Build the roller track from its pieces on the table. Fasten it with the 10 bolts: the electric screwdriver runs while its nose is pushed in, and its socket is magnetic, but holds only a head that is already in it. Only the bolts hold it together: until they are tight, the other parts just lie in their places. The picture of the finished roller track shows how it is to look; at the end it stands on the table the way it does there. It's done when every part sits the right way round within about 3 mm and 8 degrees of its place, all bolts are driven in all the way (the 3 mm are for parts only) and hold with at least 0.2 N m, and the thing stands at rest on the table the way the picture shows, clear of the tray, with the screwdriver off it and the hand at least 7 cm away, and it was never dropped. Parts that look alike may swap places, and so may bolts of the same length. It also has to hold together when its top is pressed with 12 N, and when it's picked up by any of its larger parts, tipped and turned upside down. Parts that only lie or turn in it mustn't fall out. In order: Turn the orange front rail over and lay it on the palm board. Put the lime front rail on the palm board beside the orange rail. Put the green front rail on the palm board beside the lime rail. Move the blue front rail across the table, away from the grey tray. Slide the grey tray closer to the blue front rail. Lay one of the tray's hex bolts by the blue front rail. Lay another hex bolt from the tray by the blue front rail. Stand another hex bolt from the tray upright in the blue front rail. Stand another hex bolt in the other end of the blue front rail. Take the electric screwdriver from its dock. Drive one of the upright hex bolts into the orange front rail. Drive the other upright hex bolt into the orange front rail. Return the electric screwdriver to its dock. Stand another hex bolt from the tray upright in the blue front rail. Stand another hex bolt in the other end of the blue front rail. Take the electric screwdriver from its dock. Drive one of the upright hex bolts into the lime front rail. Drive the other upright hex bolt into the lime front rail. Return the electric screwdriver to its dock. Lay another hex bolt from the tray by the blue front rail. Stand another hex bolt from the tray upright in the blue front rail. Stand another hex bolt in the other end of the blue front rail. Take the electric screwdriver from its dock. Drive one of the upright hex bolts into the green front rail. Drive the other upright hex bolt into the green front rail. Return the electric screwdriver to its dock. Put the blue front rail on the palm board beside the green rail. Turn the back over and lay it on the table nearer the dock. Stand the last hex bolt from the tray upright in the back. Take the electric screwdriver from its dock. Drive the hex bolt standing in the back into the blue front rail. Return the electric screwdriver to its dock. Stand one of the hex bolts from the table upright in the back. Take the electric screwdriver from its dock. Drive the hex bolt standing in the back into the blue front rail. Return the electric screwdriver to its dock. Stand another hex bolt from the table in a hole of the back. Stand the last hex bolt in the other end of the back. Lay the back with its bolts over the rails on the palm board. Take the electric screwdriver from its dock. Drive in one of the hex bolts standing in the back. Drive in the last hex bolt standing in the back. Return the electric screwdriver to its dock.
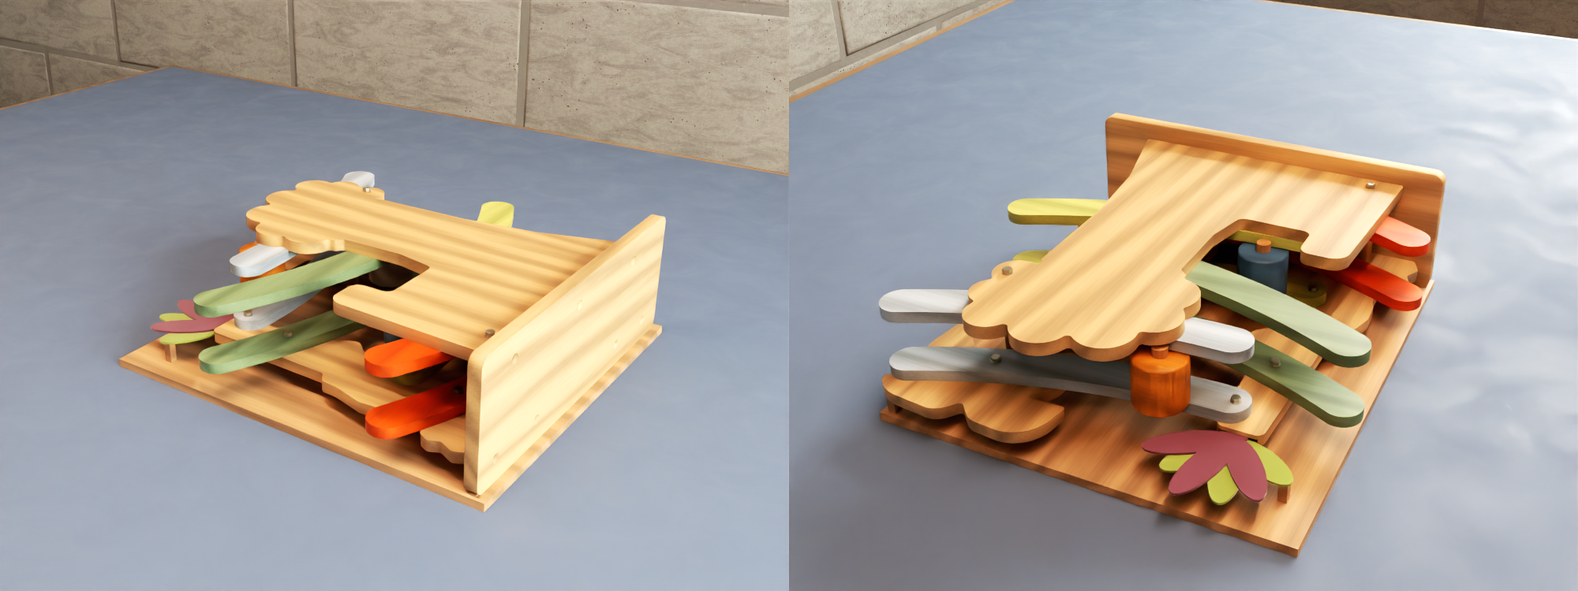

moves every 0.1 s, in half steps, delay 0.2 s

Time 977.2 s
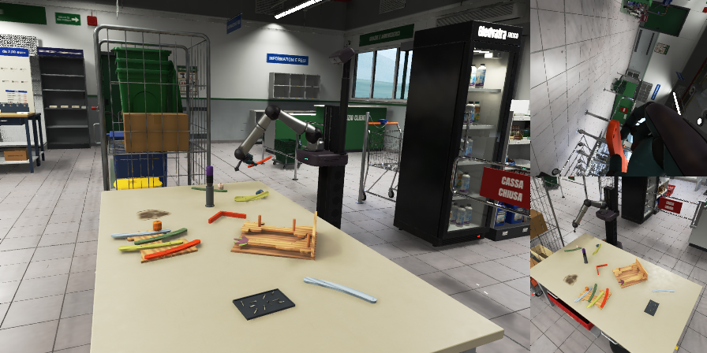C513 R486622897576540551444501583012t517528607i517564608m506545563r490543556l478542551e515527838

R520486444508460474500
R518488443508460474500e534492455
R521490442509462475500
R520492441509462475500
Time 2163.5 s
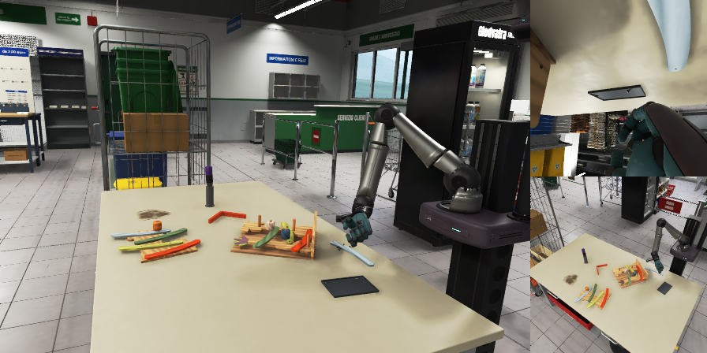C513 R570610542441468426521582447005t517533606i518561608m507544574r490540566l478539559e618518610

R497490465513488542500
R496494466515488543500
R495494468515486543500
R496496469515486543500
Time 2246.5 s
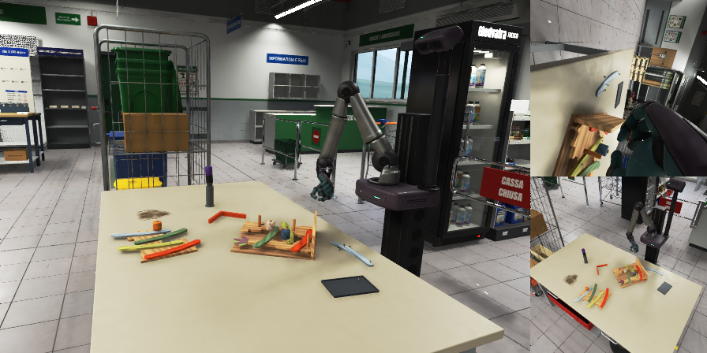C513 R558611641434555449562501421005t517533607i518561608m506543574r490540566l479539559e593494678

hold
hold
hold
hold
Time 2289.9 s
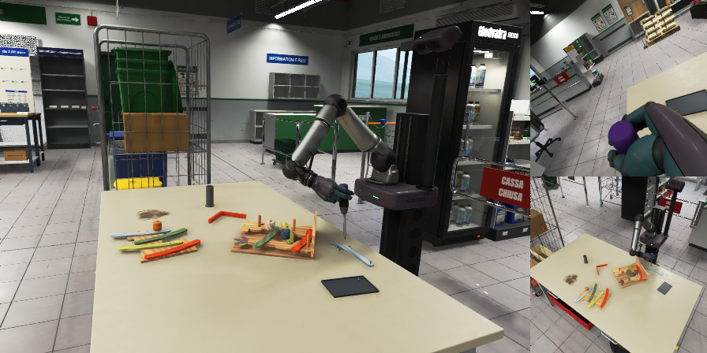C513 R580588581591539513513503401004t515538623i523556624m506557624r490543556l478542551e574509646

R477466513499510497500
R460452521501516496500
R439436531503524492500
R424428539502530489500
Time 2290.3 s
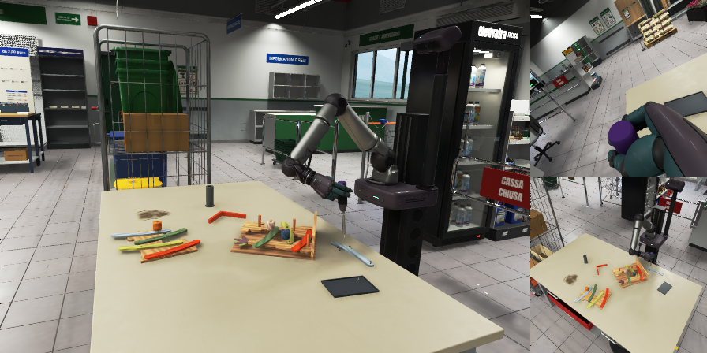C513 R578585582592538510509503400004t515538623i523556624m506557624r490543556l478542551e575508647

R409432543502536489500
R400440549501540491500e508488539
R393454554502542494500
R388462558504542498500
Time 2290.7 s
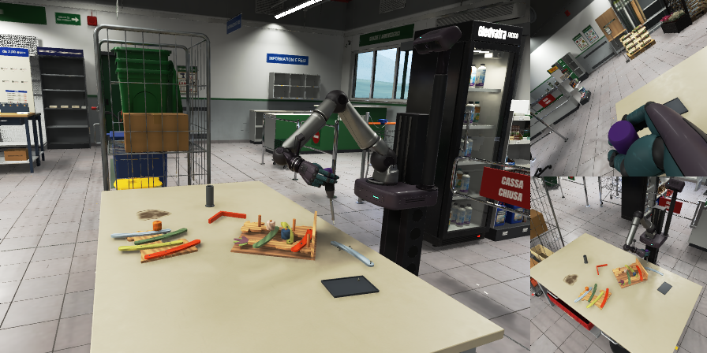C513 R565573588594533493491504400004t515538623i523556624m506557624r490543556l478542551e577505654

R388476558504540501500
R391490557504540505500
R393512557505540511500
R398530557506538516500
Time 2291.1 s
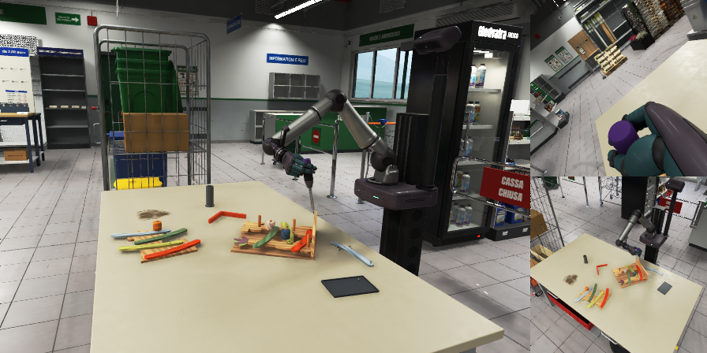C513 R543567597589532468465506407004t515538623i523556624m506557624r490543556l478542551e576505662

R410546553508534517500
R424554543507528519500
R446556531505522518500
R467552521505516515500
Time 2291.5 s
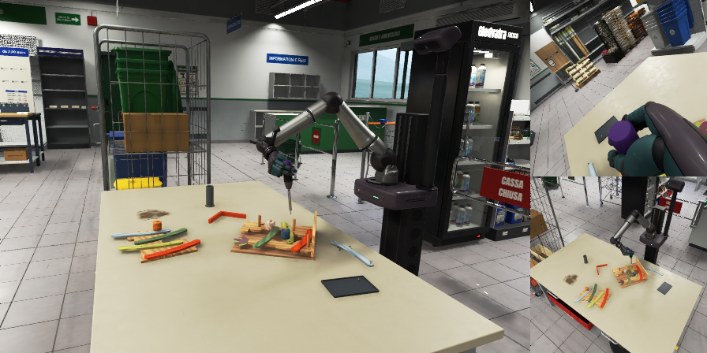C513 R526575606577541452445506416004t515538623i523556624m506557624r490543556l478542551e573508667

R482546512504510512500
R493538507
R496528502
R500518500
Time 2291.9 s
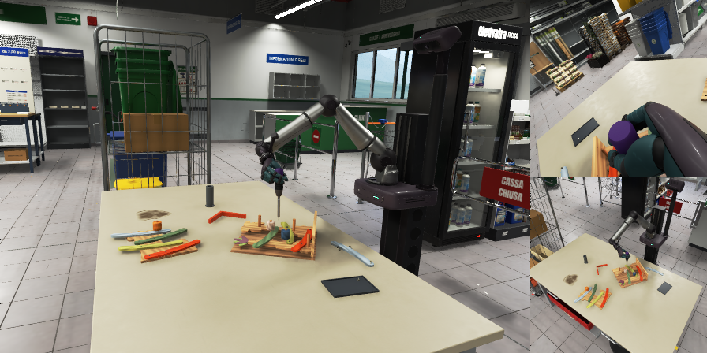C513 R520584609570548448439503421004t515538623i523556624m506557624r490543556l478542551e571510668

hold
hold
hold
hold
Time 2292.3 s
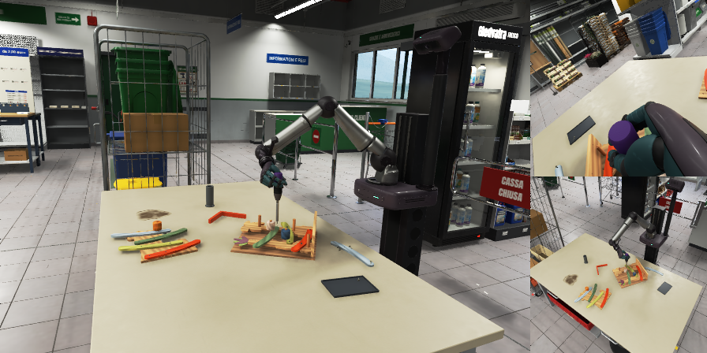C513 R520586608570548448439503421004t515538623i523556624m506557624r490543556l478542551e570512668

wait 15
R499500504502500501500
R499504509502500504500
R500506512
R502506508
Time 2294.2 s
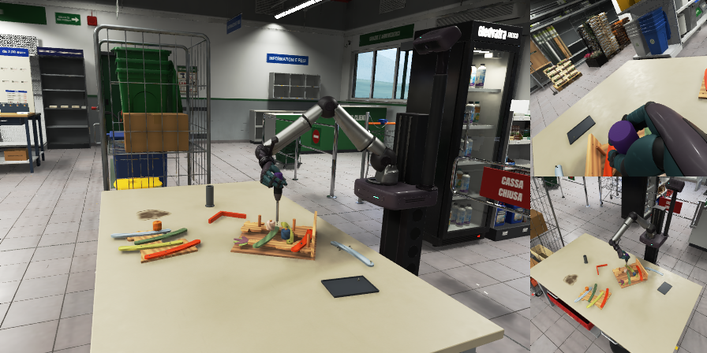C513 R520587609570549448439504421004t515538623i523556624m506557624r490543556l478542551e570512668

hold
hold
R502498501
hold
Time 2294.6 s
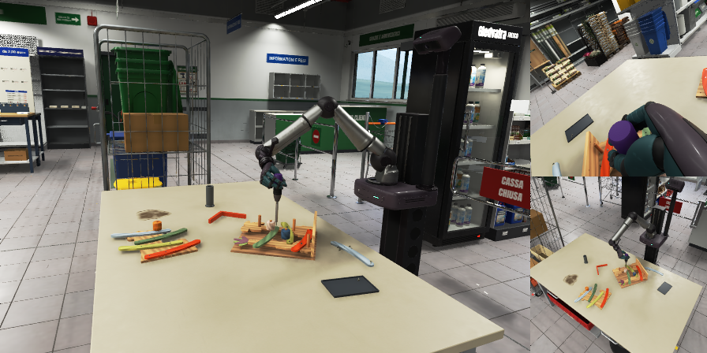C513 R520588610570550448439503421004t515538623i523556624m506557624r490543556l478542551e570512669

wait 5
R501498498
R501502498
R502506497
R503508499
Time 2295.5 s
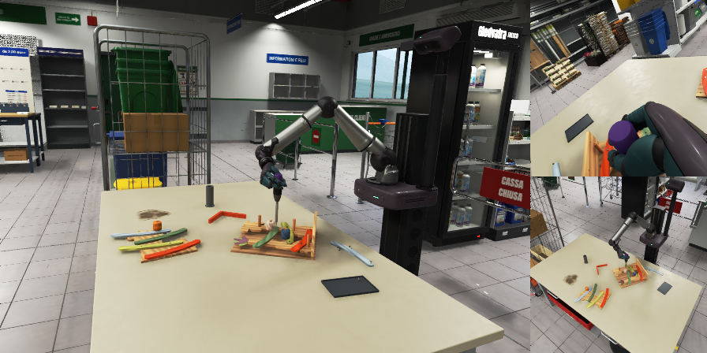C513 R520588610570550448439503421004t515538623i523556624m506557624r490543556l478542551e570512668

R503504499
hold
hold
hold
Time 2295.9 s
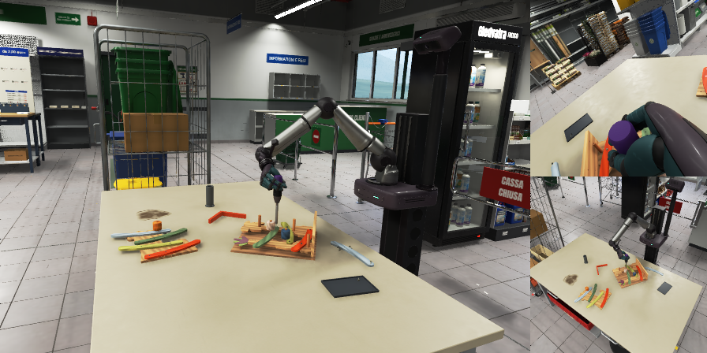C513 R520589609570550448439503421003t515539623i524556624m506557624r490543556l478542551e569513668

hold
Rt501508497i500496499
R502500501t502516494i499493498m499492496
R502504501t502518493i499491497m499490495
R502506501
R502508501i498492497
R502508501
R502508501
R502508501
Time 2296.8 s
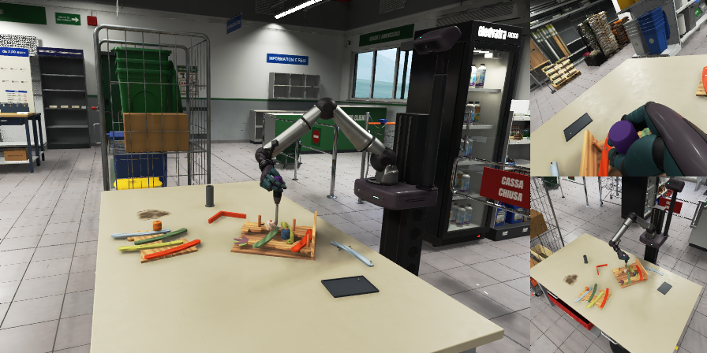C513 R520591609570550448439503421001t515540622i524555624m506556624r490543556l478542551e569513669

R502508501
R502510501
R502510501
hold
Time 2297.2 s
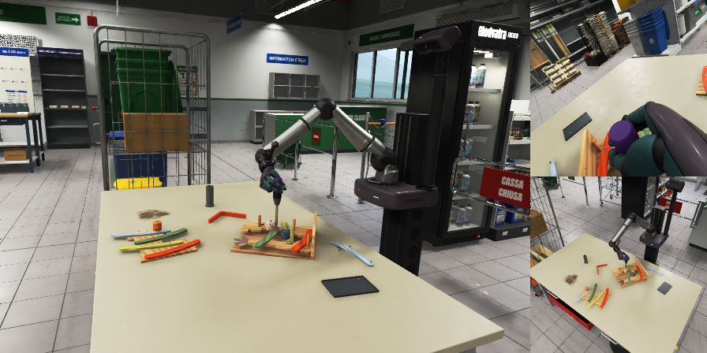C513 R520592609569550448439503421001t516540622i523555624m506556624r490543556l478542551e568514669

hold
Rt500517493
hold
hold
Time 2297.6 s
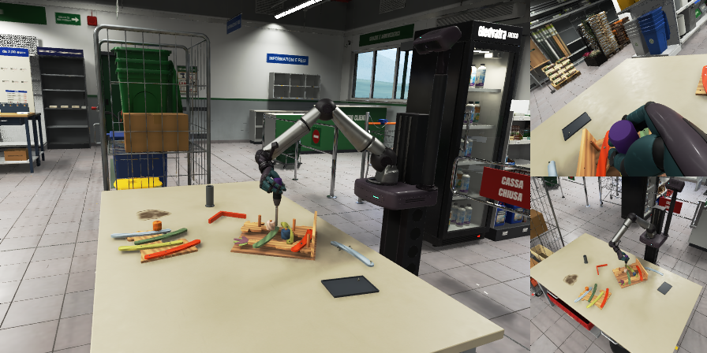C513 R520593609569550448439503421001t516540622i523555624m506556624r490543556l478542551e568514669

Rt500516494
hold
hold
hold
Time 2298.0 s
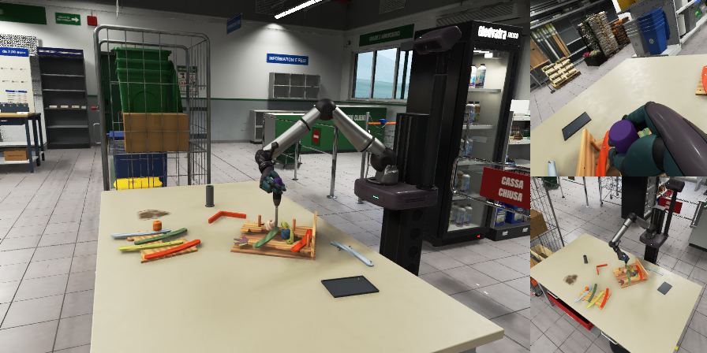C513 R520593609569550448439503421000t516540622i523555624m506556624r490543556l478542551e568514669

hold
R504506501
hold
hold
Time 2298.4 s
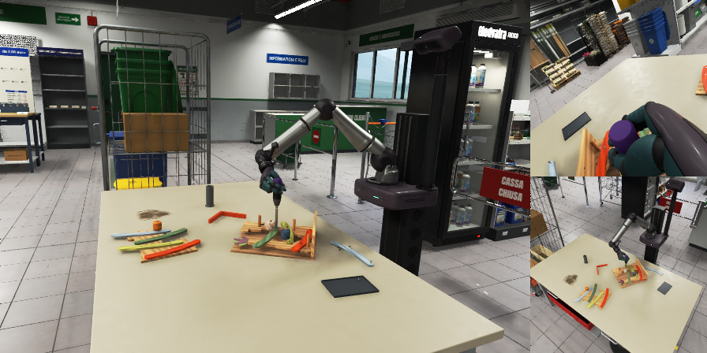C513 R520593609569550448439503421001t516540622i523555624m506556624r490543556l478542551e568514669

hold
Ri499493498
Rt499516494
hold
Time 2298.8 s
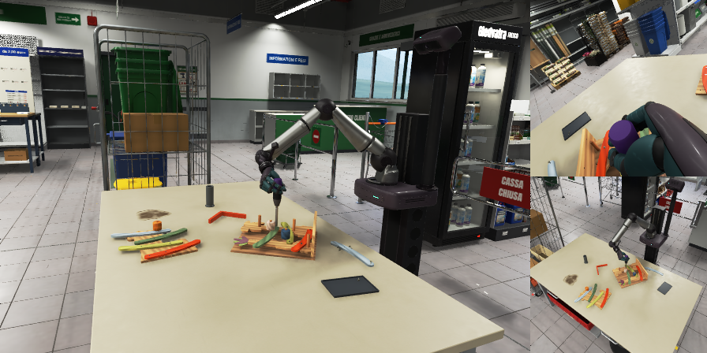C513 R520593609569550448439503421001t516540622i523555624m506556624r490543556l478542551e568514669

hold
R502506501
hold
hold
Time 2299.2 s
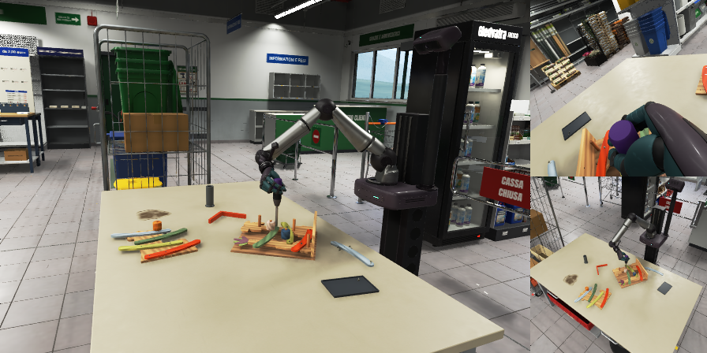C513 R520593609569550448439503421001t515540622i524555624m506556624r490543556l478542551e568514669

R503504502
hold
hold
hold
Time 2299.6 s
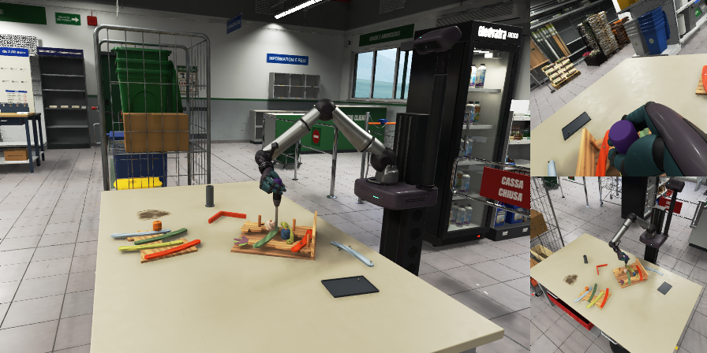C513 R520593609569550448439503421001t515540622i524555624m506556624r490543556l478542551e568515669

hold
R503506499
hold
hold
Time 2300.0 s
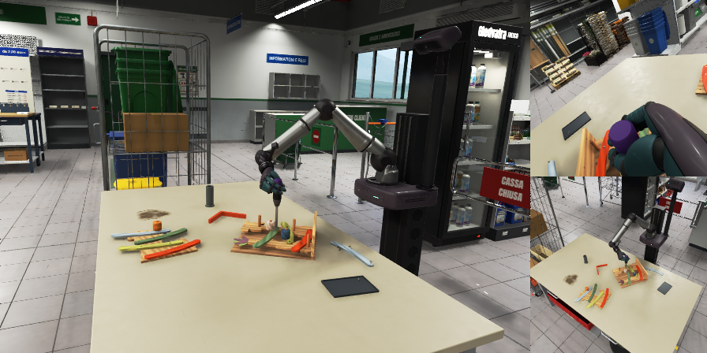C513 R520593609569550448439503421001t515540622i524555624m506556624r490543556l478542551e568515669

R503504502
hold
R503504502
hold
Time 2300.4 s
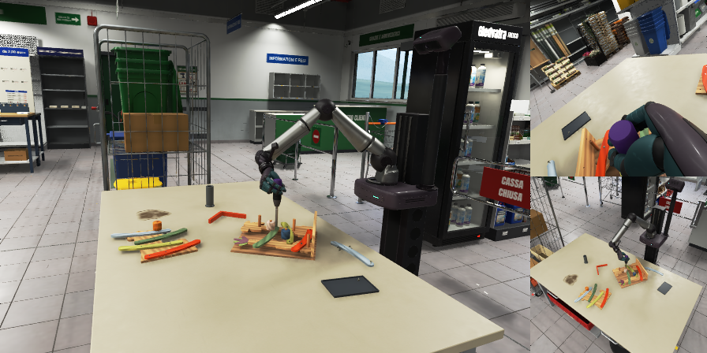C513 R520593609569550448439503421001t515540622i524555624m506556624r490543556l478542551e568515669

hold
Ri498492497
R502506501
hold
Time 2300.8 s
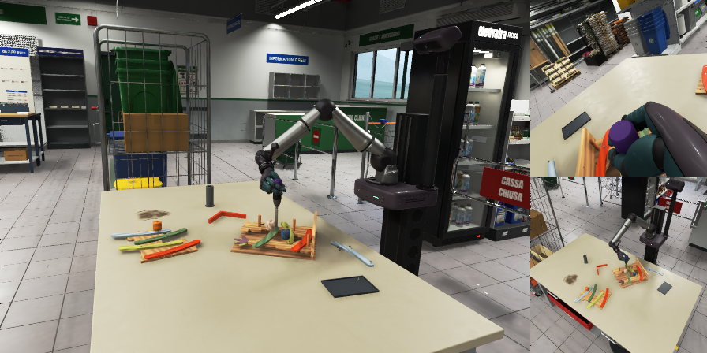C513 R520593609569550448439503421001t515540622i524555624m506556624r490543556l478542551e568515669

hold
R504504501
hold
hold
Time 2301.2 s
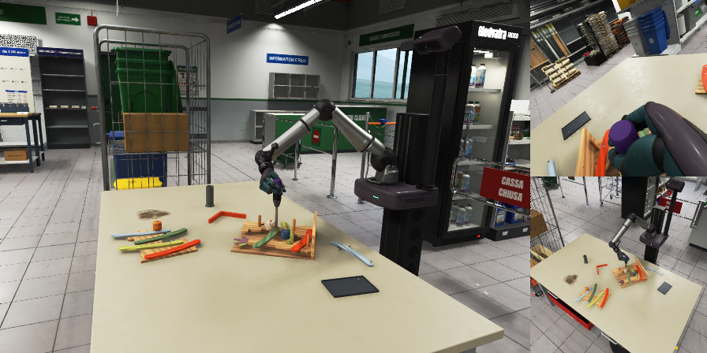C513 R520594609569550448439503421001t515540622i523555624m506556624r490543556l478542551e567515669

R503506502
hold
hold
R502504501t499516494
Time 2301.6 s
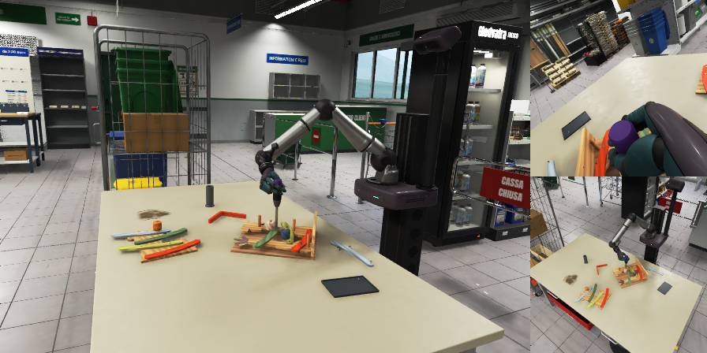C513 R520594609569550448439503421001t515540622i523555624m506556624r490543556l478542551e567515669

hold
hold
R504506501
Rm500490494
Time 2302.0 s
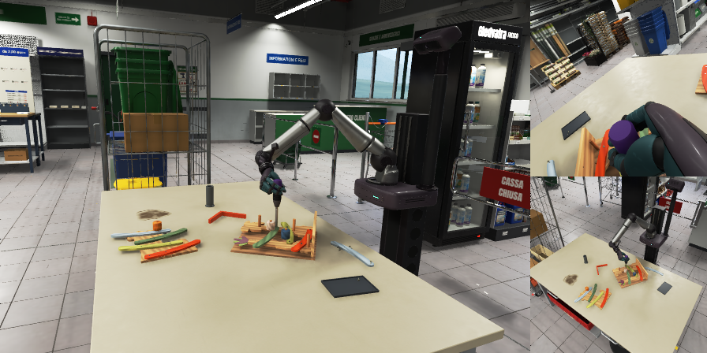C513 R520594609569550448439503421001t515540622i523555624m506556624r490543556l478542551e567515669

hold
R502504501i499494498m499493496
hold
hold
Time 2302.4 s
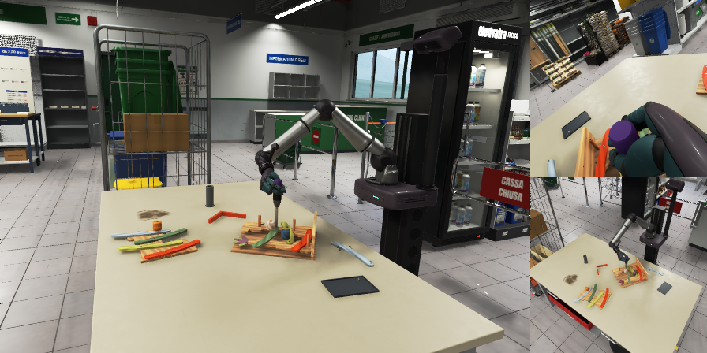C513 R520594609569550449439503421000t515539622i523554624m507553623r490544556l478541551e567515669

hold
hold
Re495542631
hold
Rt499513496i499496499m500495497
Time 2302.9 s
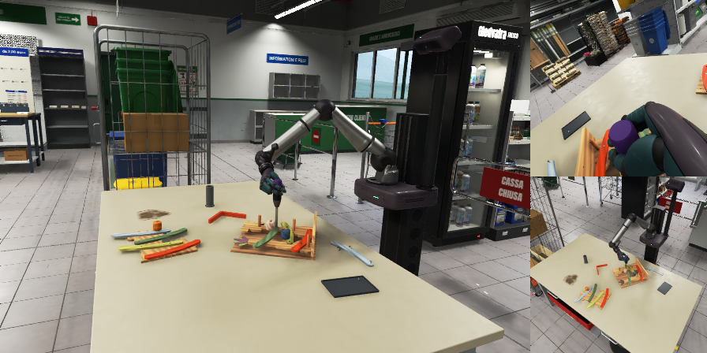C513 R520594609569550448439503421000t515539622i524554624m506554623r490544556l478541551e567516671

R498496506t498511497i499497499m500496498
R502496501500502500500t498509497
R503496499t498508498i499497499m500497498
R502494501
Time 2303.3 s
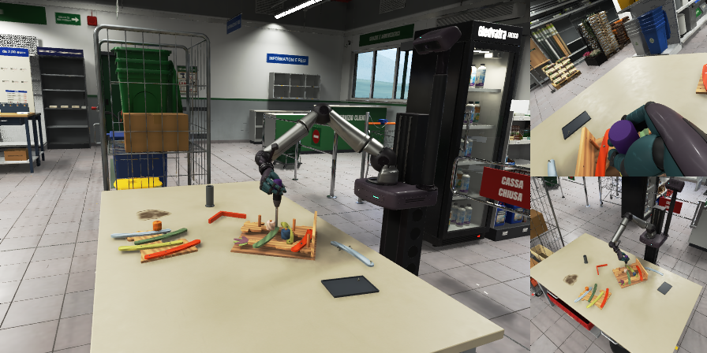C513 R520594609570550448439503421001t515539623i524555624m506554624r490544556l478542551e567520685

R503492502t498507498i499497499
R503488502m499497498
R503484502
R502482501i500498499m500497498
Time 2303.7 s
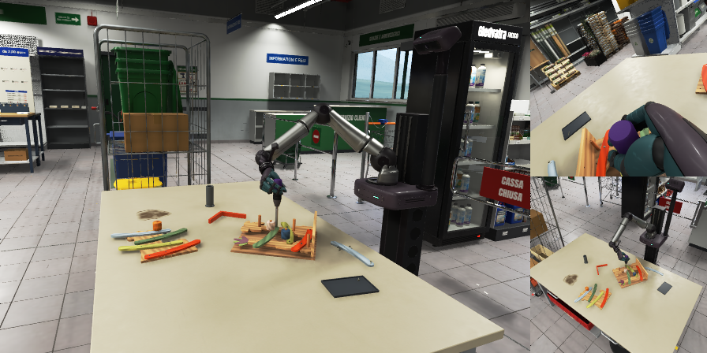C513 R520593609569550448439503421002t514538623i524555624m506555624r490544556l478542551e568519685

R501486503m500498498
R502492501t500507498
R502494501
Ri499498500
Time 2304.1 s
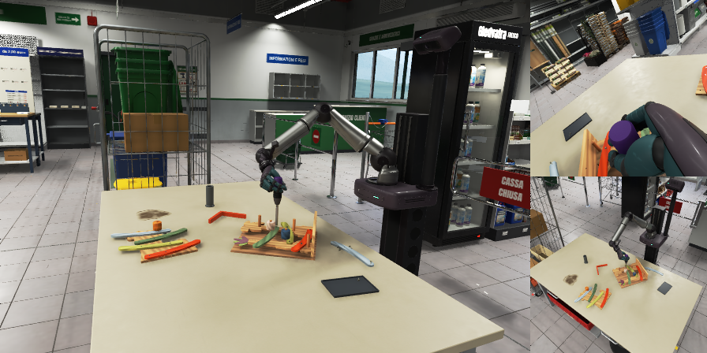C513 R520591610569550448439503421002t514538623i524555624m506555624r490544556l478542551e568518685

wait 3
Ri499496499
Rm500497499
hold
hold
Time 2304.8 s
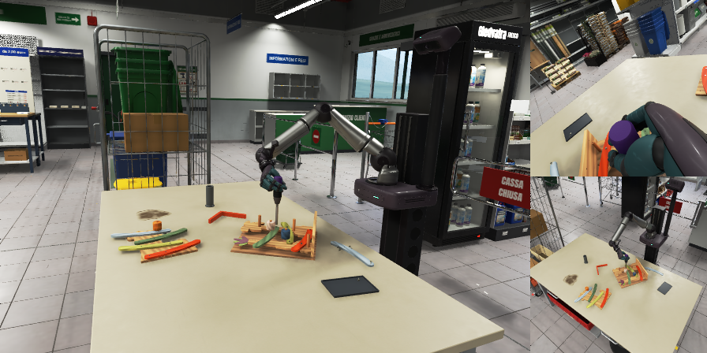C513 R520591610569550448439503421003t515538623i523556625m506556624r490544556l478542551e569518685

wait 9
Rm499498499
hold
Rt500507498
hold
Rm500498499
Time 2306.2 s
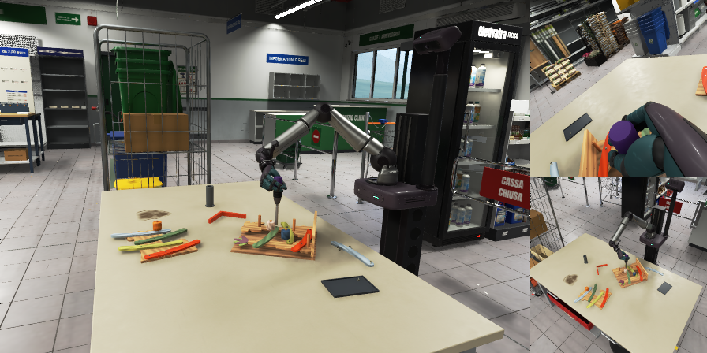C513 R520591610569550448439503421003t515538623i523556625m506555624r490544556l478542551e569518685

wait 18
Rm500499499
hold
hold
Rm500498499
hold
hold
hold
hold
hold
hold
hold
hold
hold
hold
Rm500499499
hold
hold
hold
hold
hold
hold
hold
Ri499495498
hold
hold
Ri500497499
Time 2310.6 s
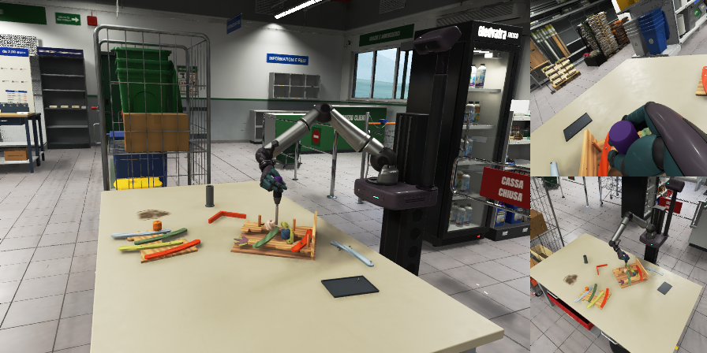C513 R520591610569550448439503421003t515538624i523555624m506556624r490544556l478542551e569518685

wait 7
R504492498500498500500
R508484496499496502500t501508497
R520468487501490503500
R537452476499484504500
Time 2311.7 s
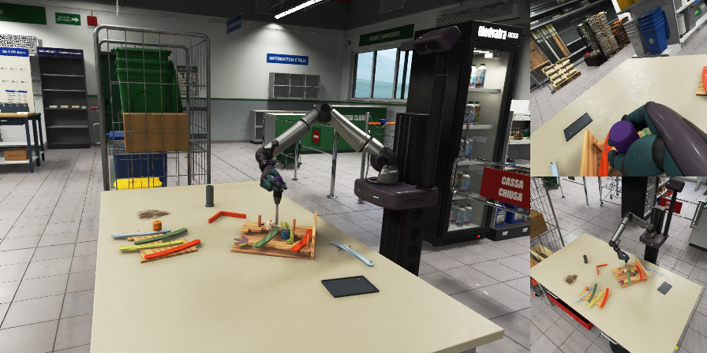C513 R520590609570549448439503421003t515538623i524555624m506556624r490544556l478542551e569518685

R555440460498476506500t500506498
R572434445498470506500
R587438433498468506500
R598448428499468504500
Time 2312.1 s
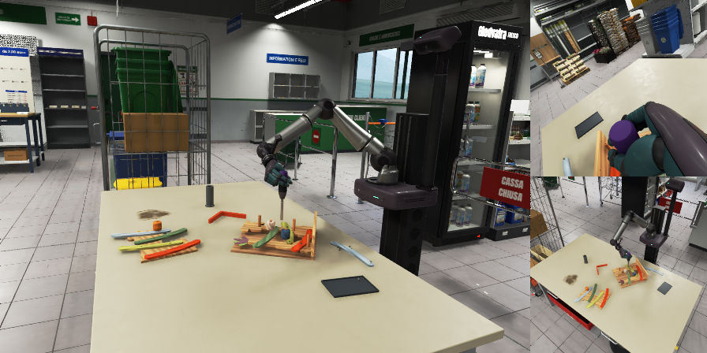C513 R528581604574551457449501414002t516539623i524555624m506556624r490544556l478542551e572513682

R602458426499470504500
R603468424499472504500
R604474422499476504500
R607480422501478503500
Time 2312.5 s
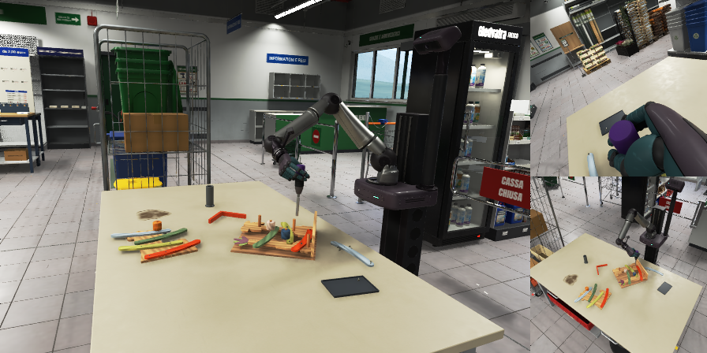C513 R545574591580553471466499406002t516539623i524555624m506556624r490544556l478542551e576506676

R608488420502482501500
R608496420500484500500
R603506419501486498500
R600510417501488498500t499506498
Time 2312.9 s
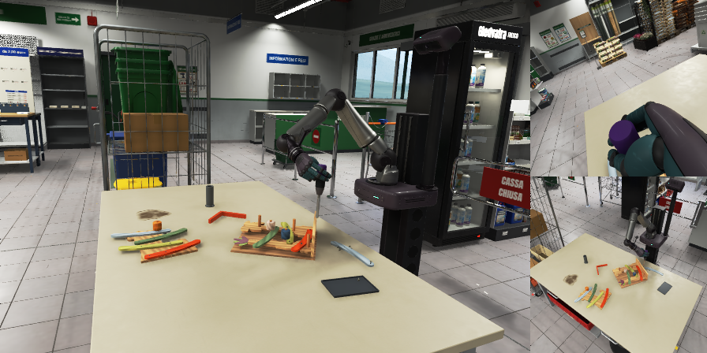C513 R563572577582554481477500403002t516539623i524555624m506556624r490544556l478542551e579503669

R597516418501490498500
R599520419502492497500
R597526422502494497500
R592530422502496497500e488516442
